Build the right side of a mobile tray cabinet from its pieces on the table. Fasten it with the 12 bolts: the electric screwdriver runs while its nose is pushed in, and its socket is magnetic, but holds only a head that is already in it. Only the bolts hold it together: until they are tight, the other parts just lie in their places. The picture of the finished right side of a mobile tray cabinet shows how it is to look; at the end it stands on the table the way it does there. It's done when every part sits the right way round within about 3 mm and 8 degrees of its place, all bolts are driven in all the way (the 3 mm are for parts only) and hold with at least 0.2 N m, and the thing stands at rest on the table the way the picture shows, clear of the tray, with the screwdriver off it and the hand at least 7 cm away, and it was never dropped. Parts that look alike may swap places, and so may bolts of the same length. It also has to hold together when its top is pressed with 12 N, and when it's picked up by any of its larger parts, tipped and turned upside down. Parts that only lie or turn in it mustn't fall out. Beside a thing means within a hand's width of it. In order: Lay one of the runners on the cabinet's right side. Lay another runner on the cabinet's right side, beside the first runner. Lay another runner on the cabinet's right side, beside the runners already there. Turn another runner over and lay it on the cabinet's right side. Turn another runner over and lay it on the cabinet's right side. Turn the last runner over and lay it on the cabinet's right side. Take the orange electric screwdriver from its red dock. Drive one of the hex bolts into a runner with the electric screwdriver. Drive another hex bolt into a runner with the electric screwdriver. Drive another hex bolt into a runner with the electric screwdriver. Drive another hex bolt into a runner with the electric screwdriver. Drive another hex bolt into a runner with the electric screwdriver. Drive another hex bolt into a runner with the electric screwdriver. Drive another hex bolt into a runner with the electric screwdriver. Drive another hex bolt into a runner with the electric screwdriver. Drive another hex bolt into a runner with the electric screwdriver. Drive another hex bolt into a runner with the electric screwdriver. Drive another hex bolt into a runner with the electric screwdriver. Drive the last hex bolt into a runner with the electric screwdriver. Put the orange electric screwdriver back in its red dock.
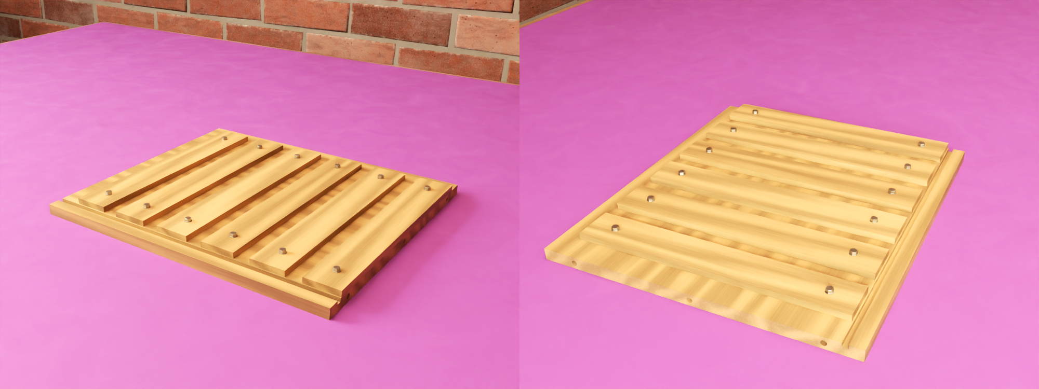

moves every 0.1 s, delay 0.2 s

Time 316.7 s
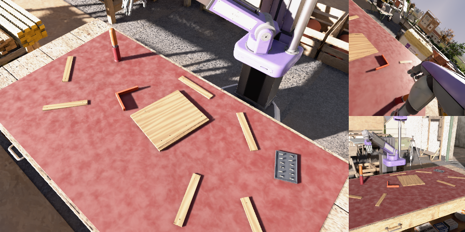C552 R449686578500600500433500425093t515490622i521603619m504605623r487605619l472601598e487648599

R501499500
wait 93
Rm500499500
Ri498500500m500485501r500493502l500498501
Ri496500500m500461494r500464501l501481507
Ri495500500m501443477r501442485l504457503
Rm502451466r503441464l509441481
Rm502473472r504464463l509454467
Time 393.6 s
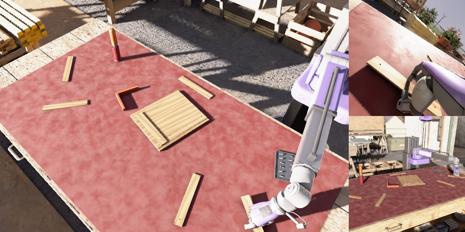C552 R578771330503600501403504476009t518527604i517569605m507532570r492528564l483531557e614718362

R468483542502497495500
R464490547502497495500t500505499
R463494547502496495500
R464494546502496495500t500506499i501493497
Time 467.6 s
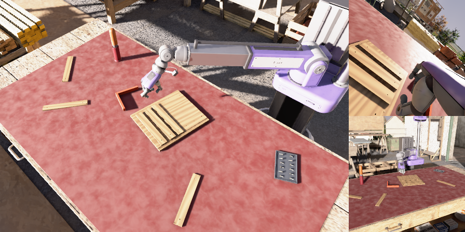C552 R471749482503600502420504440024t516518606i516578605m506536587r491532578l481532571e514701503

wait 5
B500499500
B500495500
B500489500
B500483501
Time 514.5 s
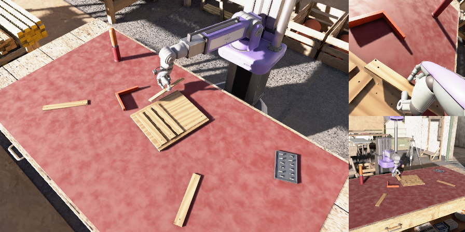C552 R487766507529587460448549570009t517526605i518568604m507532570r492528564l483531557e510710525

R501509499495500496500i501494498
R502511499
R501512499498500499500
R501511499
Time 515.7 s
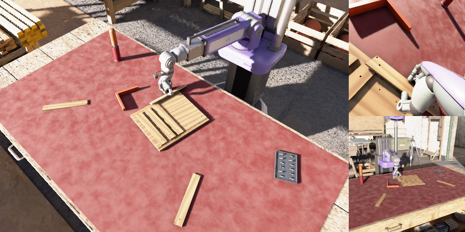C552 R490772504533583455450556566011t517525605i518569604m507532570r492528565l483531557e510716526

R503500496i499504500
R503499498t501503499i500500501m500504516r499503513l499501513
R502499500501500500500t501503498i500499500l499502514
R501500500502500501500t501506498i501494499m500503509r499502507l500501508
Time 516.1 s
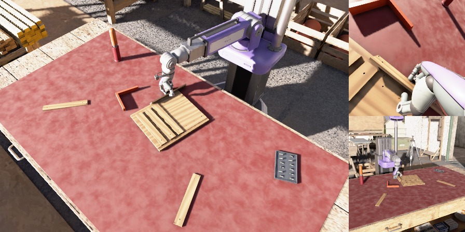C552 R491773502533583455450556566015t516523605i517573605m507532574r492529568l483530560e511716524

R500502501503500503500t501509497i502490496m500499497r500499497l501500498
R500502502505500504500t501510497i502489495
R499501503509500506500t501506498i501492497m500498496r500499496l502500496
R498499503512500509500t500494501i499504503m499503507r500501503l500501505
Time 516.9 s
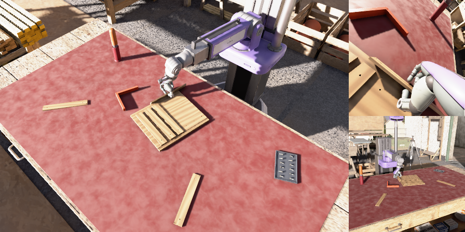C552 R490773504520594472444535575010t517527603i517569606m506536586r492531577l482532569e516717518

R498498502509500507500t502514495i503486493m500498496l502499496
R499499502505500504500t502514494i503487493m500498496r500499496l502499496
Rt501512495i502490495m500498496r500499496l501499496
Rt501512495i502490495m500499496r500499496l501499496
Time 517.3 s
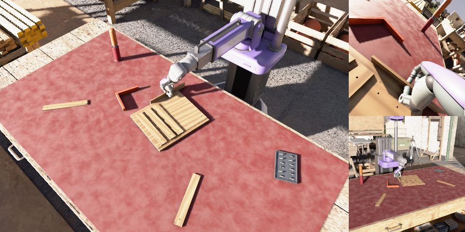C552 R488773505509599486441516579000t518538601i520555600m506535583r492530574l483531566e520718511

Rt501512494i502489494m501499496r500499496l501499496
Rt501511495i502490495m501499496r500499496
Rt500508496i501492496m500499496r500499496l500500498
Rt500505497i501495497m500499496r500499496
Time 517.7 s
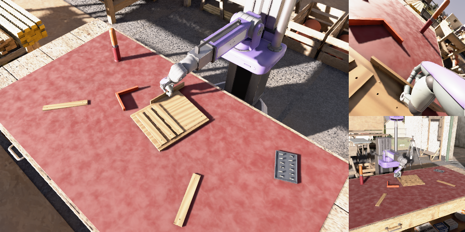C552 R488772506509599487440515579000t518540602i520555602m507533577r492528569l484530560e521718510

Rt500502499i499497498m500499496r500500496l500501499
Rt500501500i498499499m500500497l500501499
Rt500499501i499499500r499501499l500501500
Ri500499500m500501502r499501500l501501503
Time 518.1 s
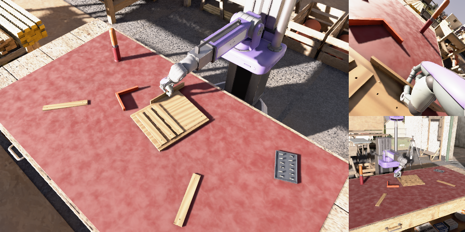C552 R488772506509599487441515579000t518539602i520555602m507532573r492528566l483530558e521718510

Rm500501504r499501502l501500504
R498499503496500498500m500501505r500501502l500500505
R496497506492500494500m500501504r500501502
R493496510488500491500i500499500m500501503l500501503
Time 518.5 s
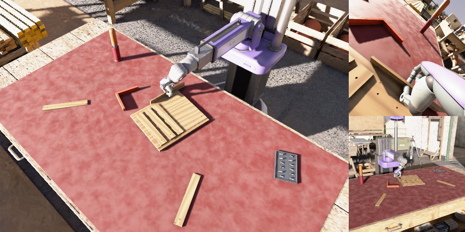C552 R488772506510599486441517579000t518538603i520556602m507533575r492529568l483531560e520718511

R491497513485500489500t500502499i500498499r500500501l501501503
R489498517484500488500
R487499520483500488500m500500501
R486500522483500488500i500498500
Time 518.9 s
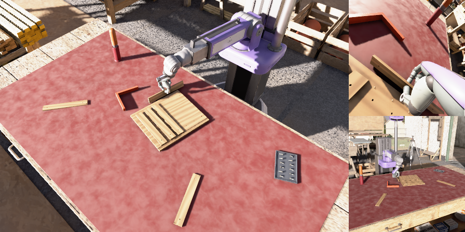C552 R486772509521593471444536575000t518538603i519556603m507534578r492530571l483531563e514716519

R486502522483500488500m500500501
R488503518486500489500t499501500i500499500m500500502r499500500l500500502
R491503514489500492500r500500501
R495502508493500495500t500501500m500501500l500500501
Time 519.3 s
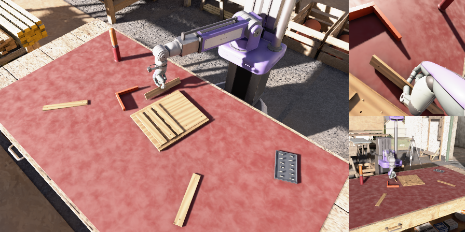C552 R481772516536580452452560564000t518538603i519556603m507534579r492530571l483531564e503715535

R498501503t501500500i500500499m500500499r500500499l500500499
R500501500500500500500i500501500
R500500501503500502500t500499500r500500499
R499500503504500503500t500498499i500501500
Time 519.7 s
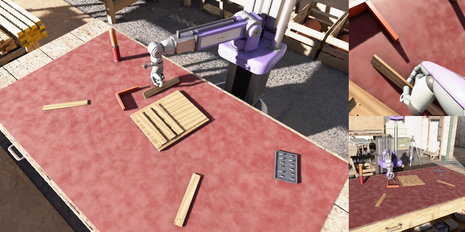C552 R479772518541573445456568558000t518538604i519557603m507534579r492530572l482531564e497717543

R497500504504500503500t500497501i500502501
R495500506503500503500t500494500i499506501m500500501r500500501l501500501
R494500508t500494500i499508501m499501503r500501503l500500504
R495500509m499501504l500500504
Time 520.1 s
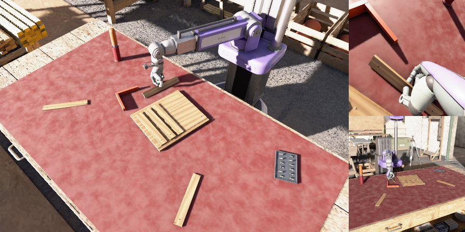C552 R478773519538577449454564562000t518535604i519559604m507534579r492530572l482531563e497717542

R495500508m500501504r499501503l500501505
R496498505501500500500m500501503r499501503l500501502
R497497503502500501500t499499500m500501503l500501502
R500494501504500503500t499496500i499504500m500501503r500500501l500501502
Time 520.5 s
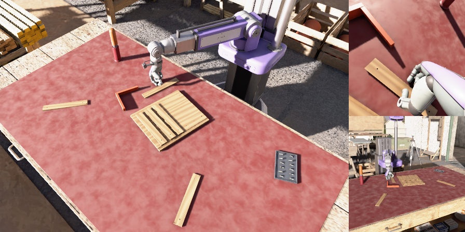C552 R476773523537578450453563562005t518530604i518566605m507535584r491531577l482532568e496717544

R502490499507500506500t500499500i500501500
R503486497511500508500t500497500i499503500
R503484496513500510500t499494501i499506501
R504485494515500511500t499491502i499509500
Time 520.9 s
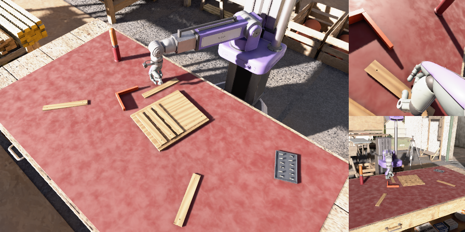C552 R476770523533583455450556566009t518528604i518568605m507536587r491532578l482532570e498715542

R505487493516500511500t499493502i499508500
R505488493516500512500
R505489494516500512500
R505490494515500512500
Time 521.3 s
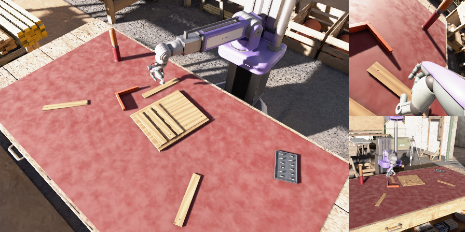C552 R477765521520594473443533575022t517519606i517577605m507536587r491532578l482532570e505711531

R504492495515500511500
R503495497511500508500
hold
hold
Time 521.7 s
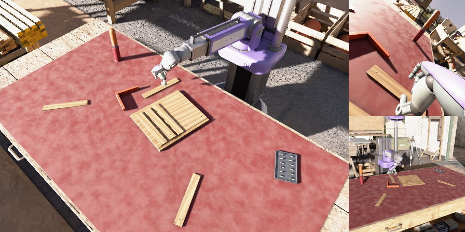C552 R478762520503600495440506580023t516518606i516578605m507536587r491532578l482532570e515711519

hold
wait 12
R500500501
R500504501
R500510501500501500500
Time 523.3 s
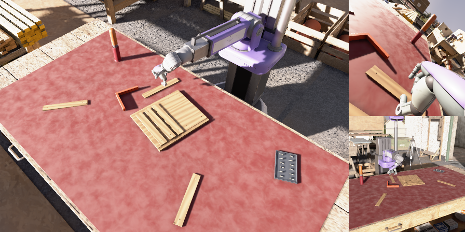C552 R478762520502600496440505580023t516518606i516578605m507536587r491532578l482532570e515712519

R502517501501502500500
R503522500501502501500
R503523500
R502521500500501500500
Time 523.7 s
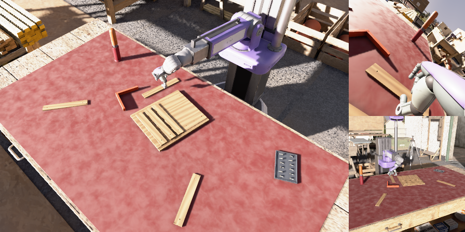C552 R478768520502600496441504581023t516518606i516578605m507536587r491532578l482532570e516717518

R501515500
R501509501
R500504501
R500502501
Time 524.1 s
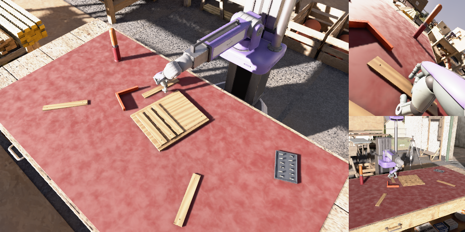C552 R479774519502600497442504581023t516518606i516578605m507536587r491532578l482532570e516722518

hold
hold
hold
R500500501
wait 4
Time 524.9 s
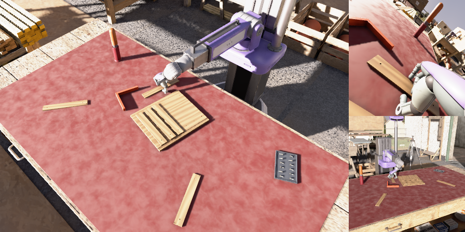C552 R479776520502600497442504581023t516518606i516578605m507536587r491532578l482532570e516723518

hold
R500500500
hold
hold
R500501501
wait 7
Ri500501501
hold
hold
hold
hold
R500501501500500500500
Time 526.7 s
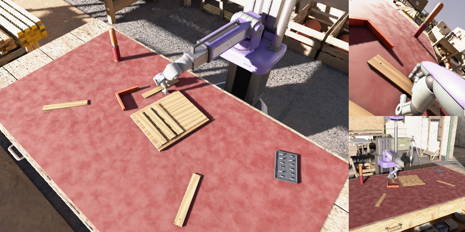C552 R479776520502600497442503581023t516518606i517578605m507536587r491532578l482532570e516724518

hold
R500500500
Ri499501501
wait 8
R500501501t500503499i500496500
R500502500i500497499m500500499
R500502500t500508498i501491497m500499497r500499496l501499498
Rt501514497i502485495m500498496l501499496
Rt502517495i503482493m500498496r500499496l502499496
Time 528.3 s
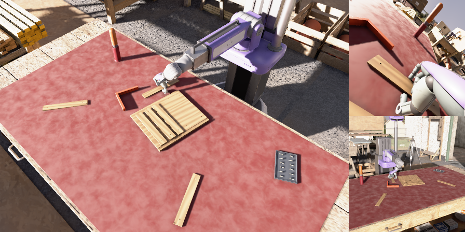C552 R479776520501600497442503581020t516521605i516576605m507536586r491532578l482532570e516724517

Rt501511497i501491497m500498496r500499496l502500496
Rt502512494i502490497m500498496r500499496l502500496
Rt502514494i502489497m500499496r500499496l501499496
Rt502515493i502487496m500499496r500499496l500499496
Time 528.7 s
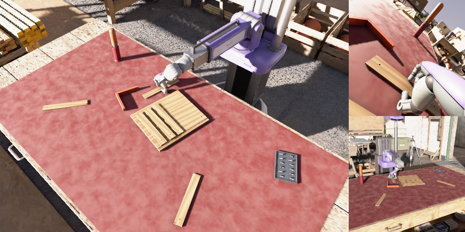C552 R479776519501600497442503581010t517526605i518569602m507533581r491530573l483531564e516724517

R500500501t502516493m500499496r500499496
R499499501t501514493m500499496r500499496l500500498
Rt501513494i501489497m500500496r500500496l500501498
R500499500t501511495i501490497r500500496
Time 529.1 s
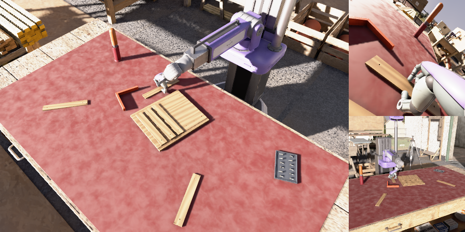C552 R479776519501600497442503581009t517526605i518568604m507532576r492529569l483530559e516724518

Rt501510495i501492497m500500497r500500496
R501498501t501509496i501493497m500500497l501500500
Rt501508496r500500497
R500498501t501507497i501494498m500501498
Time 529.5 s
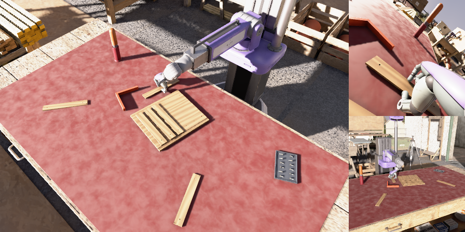C552 R479776519501600497442503581009t517526604i517569605m507532572r492529565l483531557e516723517

hold
Rt501506498
hold
Rt500505498
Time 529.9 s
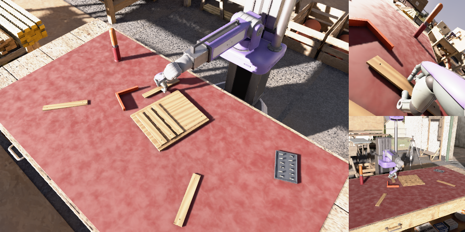C552 R479775519502600497442504581009t517527604i517569605m507532570r492529565l483531556e516723518

Ri501495497
Ri501495498
hold
Rt500506498i501493497
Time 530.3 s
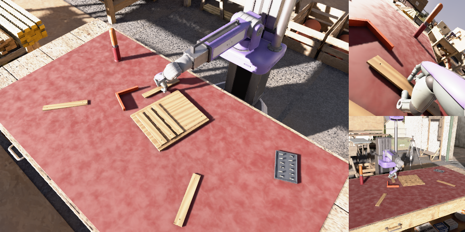C552 R479775519502600497442504581009t518527604i517569605m507533570r492529565l483531556e516723518

R500498501
R500497501
R501495501
R501492500
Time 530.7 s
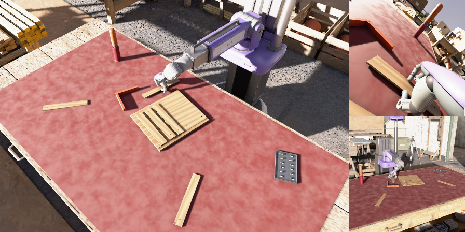C552 R479775519502600497442504581009t517527604i517569605m507533570r492529565l483531556e516723518

R502481498
R502471496500498499500
R504470491499492498500
R505476486497486496500
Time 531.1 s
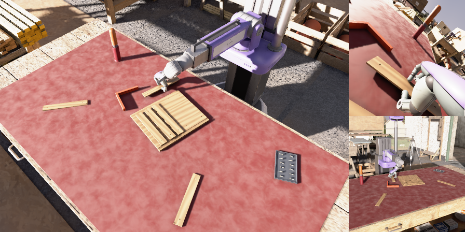C552 R479771519502600497442504581009t517527604i517569605m507533570r492529565l483531556e516720517

R506484483496482495500
R506488483496481494500
R506490483497481495500
R507492482497481495500
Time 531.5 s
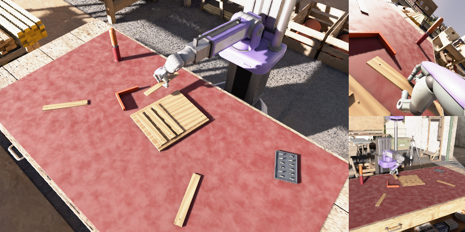C552 R482761513508600494428510568009t517527604i517569605m507533570r492529565l483531556e519710517

R508494480496481496500t499505499
R508495480496480497500
R508496480496480497500
R508496480496480498500t500506498
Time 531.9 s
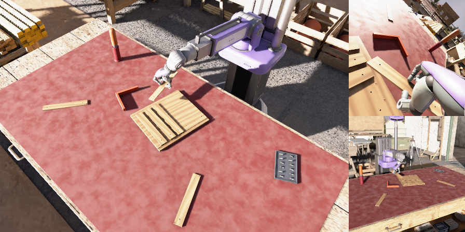C552 R484759506515599494415516550009t517527604i517569605m507533570r492529565l483531556e520707516

R508496480496481498500
R508497479496480499500
R508498479496480500500
R508498479496480500500
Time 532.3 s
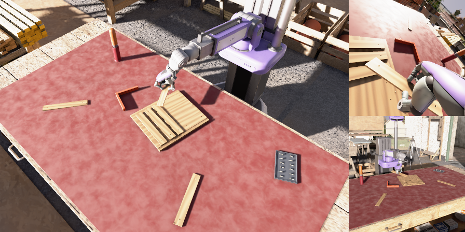C552 R488757497521598495405521521009t516526605i518568605m507533570r492529565l483531556e523705515

R509498479496481501500
R509500479496481501500
R509502480496481502500
R509504480496480503500t501505498
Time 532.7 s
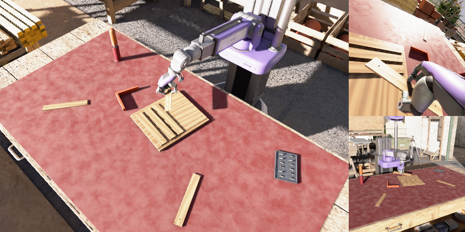C552 R492757488521598496402521494009t516526605i518568605m507533570r492529565l483531556e525705514

R510505480496480504500
R511505479496481504500
R511506479495481504500
R510508480495482505500
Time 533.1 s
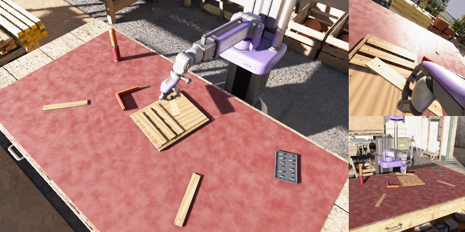C552 R496759480518598498407516467009t517526605i518568604m507533570r492529565l483531556e528708513

R509511482496484505500
R508513485496487505500
R506511489497491503500
R504509494498495502500
